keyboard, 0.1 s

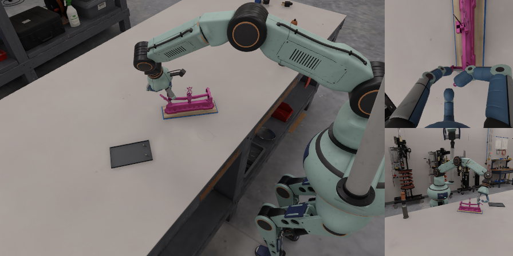R -102 743 912, 21 89 40, -43 45 -78, 10, tips 0 -1 146, 17 9 108, -17 10 108. Base. Camera 836, 0 73 69, 100 1 0

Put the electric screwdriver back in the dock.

> f1
